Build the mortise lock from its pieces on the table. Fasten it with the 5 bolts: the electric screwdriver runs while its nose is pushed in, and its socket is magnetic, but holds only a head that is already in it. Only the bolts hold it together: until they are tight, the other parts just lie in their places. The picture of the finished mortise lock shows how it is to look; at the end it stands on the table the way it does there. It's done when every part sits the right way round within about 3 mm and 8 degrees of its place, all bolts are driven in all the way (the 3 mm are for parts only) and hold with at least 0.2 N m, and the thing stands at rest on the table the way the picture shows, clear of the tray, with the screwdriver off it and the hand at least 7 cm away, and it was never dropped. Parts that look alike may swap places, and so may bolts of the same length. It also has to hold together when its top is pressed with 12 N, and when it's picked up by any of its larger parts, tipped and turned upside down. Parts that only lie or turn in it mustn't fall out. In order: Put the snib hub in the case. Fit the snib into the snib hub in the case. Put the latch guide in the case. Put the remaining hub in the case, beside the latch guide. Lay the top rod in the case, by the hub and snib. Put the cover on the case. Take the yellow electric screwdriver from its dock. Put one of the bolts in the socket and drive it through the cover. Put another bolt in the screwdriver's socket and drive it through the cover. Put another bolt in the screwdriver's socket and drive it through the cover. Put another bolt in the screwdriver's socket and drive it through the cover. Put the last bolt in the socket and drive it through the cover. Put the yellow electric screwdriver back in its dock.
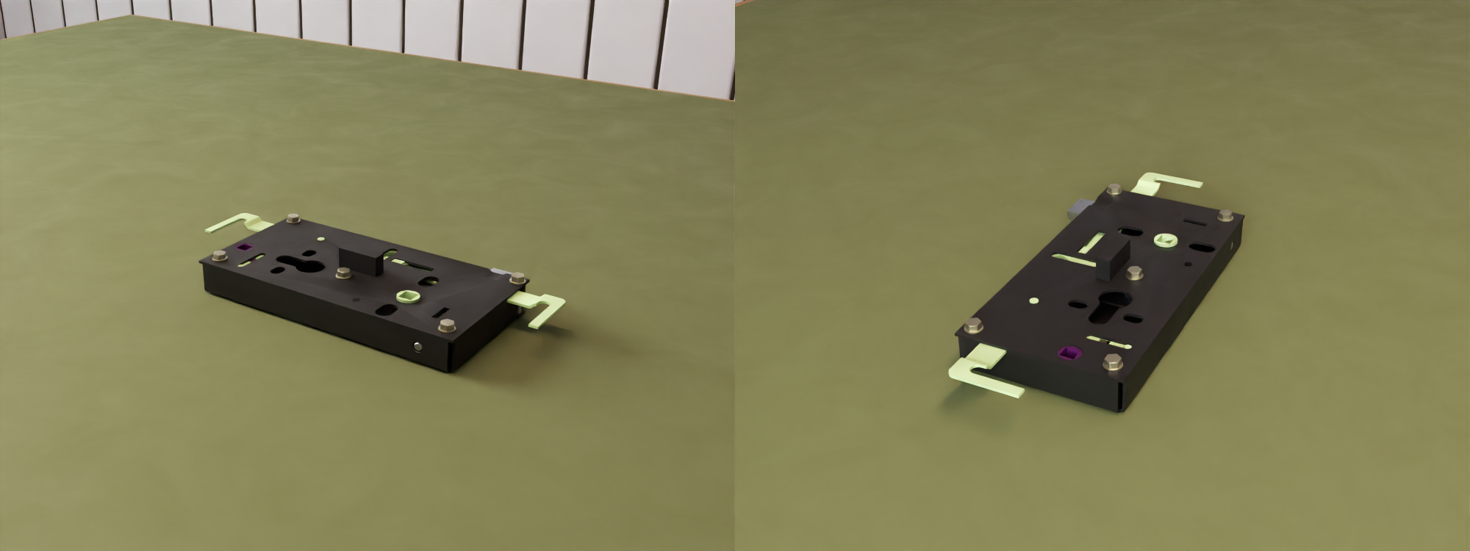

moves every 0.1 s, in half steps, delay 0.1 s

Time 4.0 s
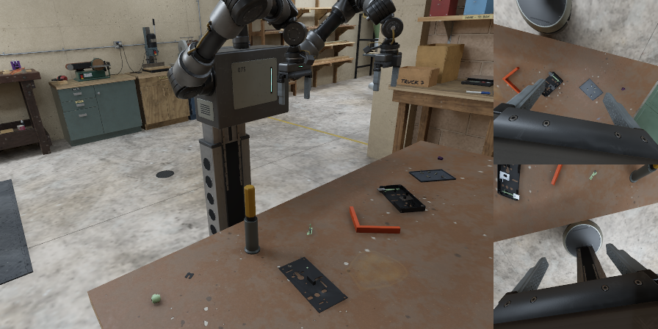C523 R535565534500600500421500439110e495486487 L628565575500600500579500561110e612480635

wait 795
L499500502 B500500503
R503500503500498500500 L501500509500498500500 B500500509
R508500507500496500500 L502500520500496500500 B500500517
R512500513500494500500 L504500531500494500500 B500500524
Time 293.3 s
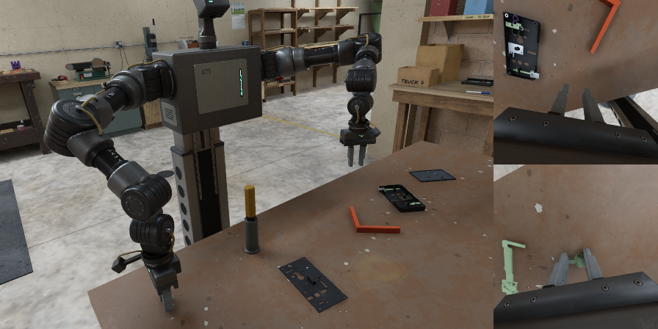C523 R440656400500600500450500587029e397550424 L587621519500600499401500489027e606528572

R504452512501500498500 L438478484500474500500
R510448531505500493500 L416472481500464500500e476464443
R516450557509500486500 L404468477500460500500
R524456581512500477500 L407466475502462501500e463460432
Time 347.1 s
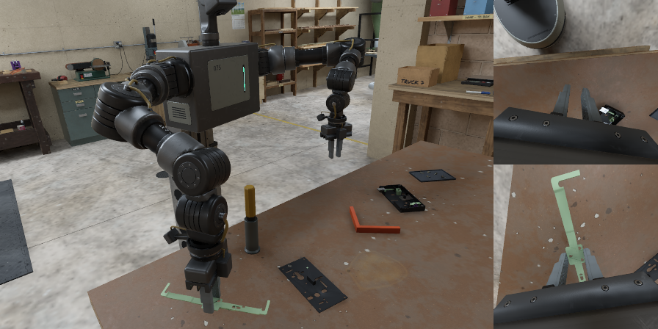C523 R473629381500600500538500593030e428538414 L576625550500600500594500534022e601533600

R515424560500568500500e473446503
R514420562502572501500e481438506
R514416567502576501500e487436508
R516412569502580501500e490432509
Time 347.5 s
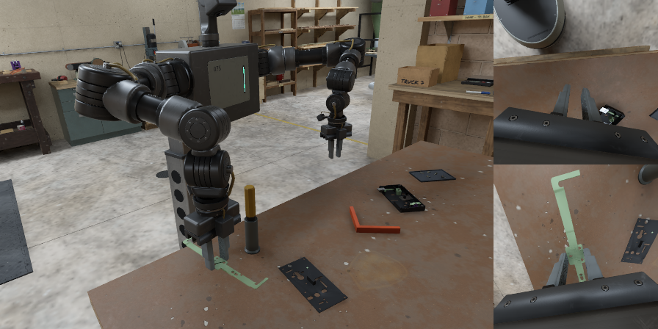C523 R476613393500600499578500563030e422526415 L576625550500600500594500534022e601533600

R516412569502580501500e497428514
R518412570504580501500e501428515
R516416567504576501500e505434517
R514432556501562503500e505444517
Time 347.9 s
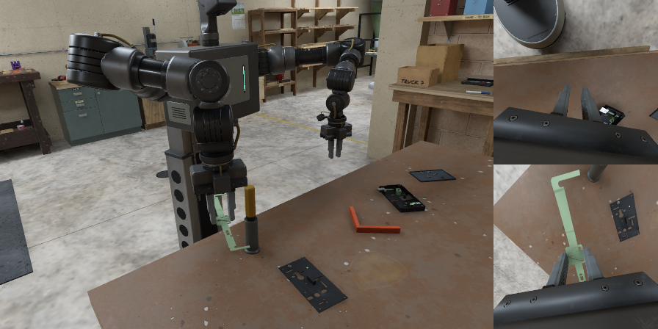C523 R480596407500600500599500514030e421512418 L576625550500600500594500534022e601532600

R509452541501546503500e505456515
R505472523502528501500
R503486510502514501500
hold
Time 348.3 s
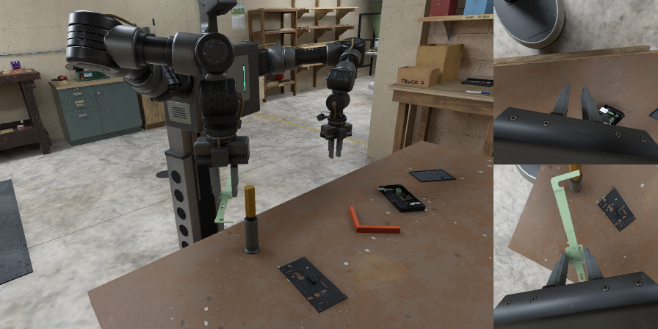C523 R481589412500600501600500491030e422506420 L576625550500600500594500534022e601532600

R499498502
hold
hold
R500500500
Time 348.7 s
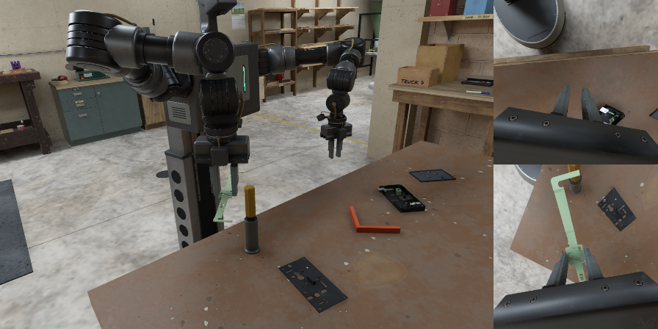C523 R481589413499600501600501490030e422506420 L576625550500600500594500534022e601532600

hold
hold
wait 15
B500500501
R506500502 L501500504 B500500506
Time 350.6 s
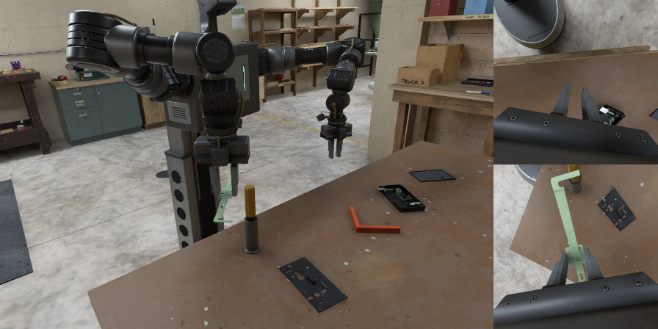C523 R481589412499600501600501490030e422506420 L576625550500600500594500534022e601532600

R516500503500498500500 L502500513500498500500 B500500514
R530498506500494500500 L504500525500494500500 B500500523
R541498510500492500500 L506500532500492500500 B500500531
R544498514498492499500 L506502536500492500500 B500500538
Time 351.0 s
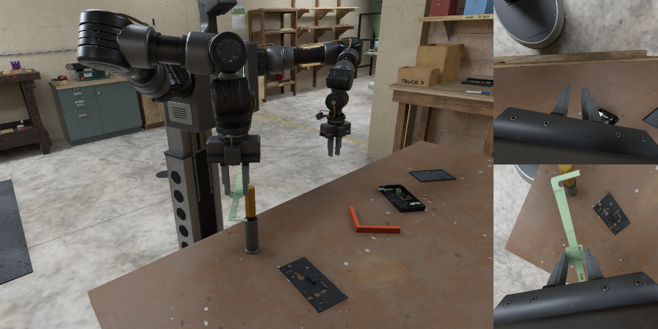C523 R492589415500600501600500498030e437506419 L577625559500600500591500540022e599533613

R541498515498494499500 L502502535500492500500 B500500544
R535498515500494500500 L499500532500494500500 B500500550
R531498513500494500500 L498498529500494500500 B500500557
R531498515500494500500e531490513 L499498527500494500500 B500500562
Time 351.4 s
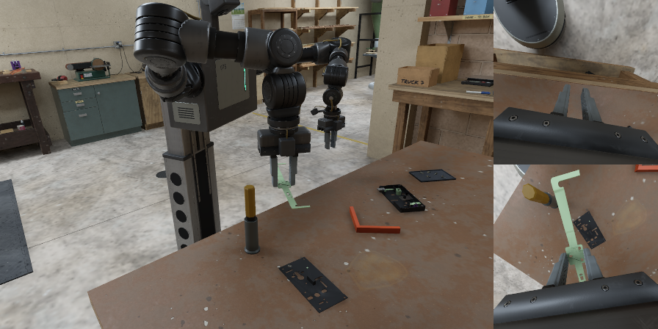C523 R522589425499600501599501517030e467505420 L577625583500600500582500557022e589533641

R530498517500494500500 L497500527500494500500 B500500567
R527498518500494500500 L495500526500494500500 B500500572
R522500516500494500500 L494500523500494500500 B500500576
R517500517 L493500519 B500500579
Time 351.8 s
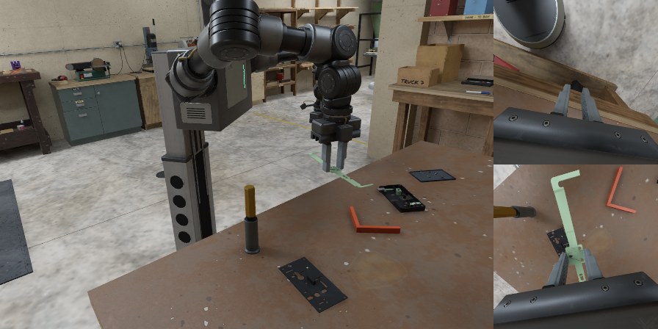C523 R556589447499600501591501541030e504504431 L570625614500600500565500576022e569533674

R512498513501496498500 L493500513500498500500 B500500580
R509498510 L492500510500498500500 B500500582
R506498508 L494500506 B500500582
R504500508 L496498505500498500500 B500500583
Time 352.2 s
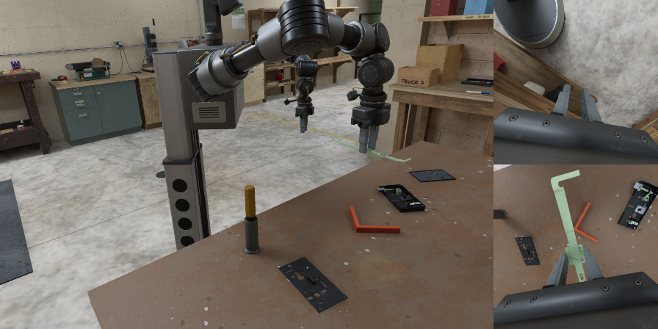C523 R585589479499600501577500564030e539504450 L555625644500600500543500590022e538534701

B500500582
R498500499 B500500582
R498498495 L501500496 B500500578
R495498490 L505500493500502500500 B500500575
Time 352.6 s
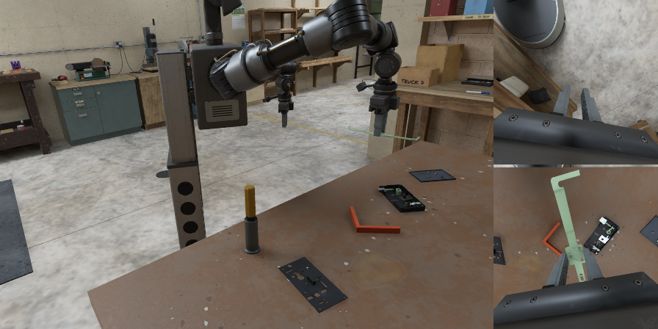C523 R604589516499600500559500581030e566504475 L533625667500600500518500598022e503534718

R495498483500502500500 L508500490 B500500571
R494500481498504499500 L512500491500504500500 B500500566
R494500476500504500500 L514498490500504500500 B500500562
R494500475500504500500 L516498491500504500500 B500500556
